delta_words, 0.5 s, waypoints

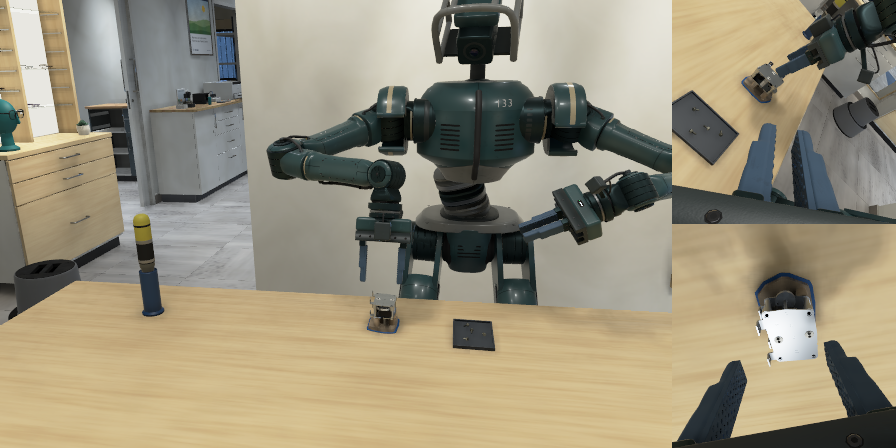R 81 427 1059, -8 96 -25, 99 4 -16, 64. L 367 330 1035, -92 38 10, -10 -47 88, 15. Base. Camera 530, -1 28 96, 100 3 0

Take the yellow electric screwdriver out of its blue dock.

R right 0 L left 1 B500441500
